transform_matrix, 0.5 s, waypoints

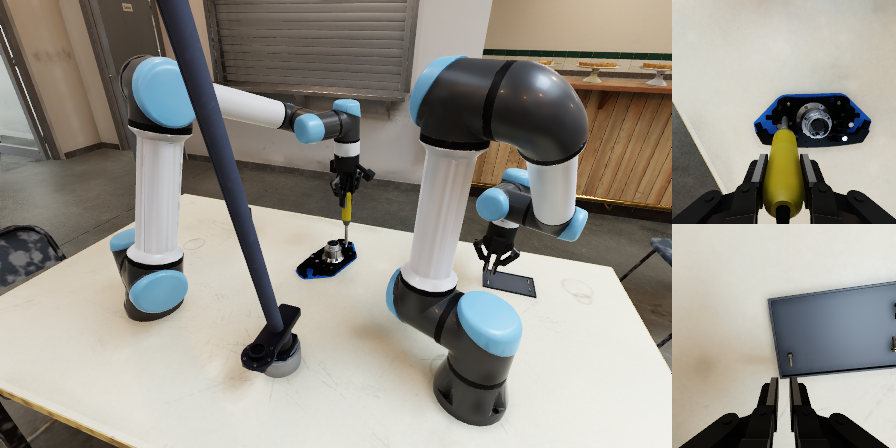R 467 -462 67, -2 4 -100, -15 -99 -4, 10. L 477 -6 212, 1 -2 -100, -94 34 -2, 29. Camera -506 -308 682, 83 28 -48, 33 -94 1
right matrix: 0.989 -0.146 -0.024 0.467 -0.145 -0.989 0.041 -0.462 -0.030 -0.037 -0.999 0.067; gripper: 0.010
left matrix: -0.342 -0.940 0.014 0.477 -0.940 0.342 -0.018 -0.006 0.012 -0.019 -1.000 0.212; gripper: 0.029

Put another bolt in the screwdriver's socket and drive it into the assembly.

right matrix: 0.978 -0.206 0.006 0.465 -0.206 -0.978 0.004 -0.466 0.005 -0.006 -1.000 0.045
left matrix: -0.342 -0.939 0.014 0.477 -0.939 0.342 -0.018 -0.006 0.012 -0.019 -1.000 0.212; gripper: 0.020
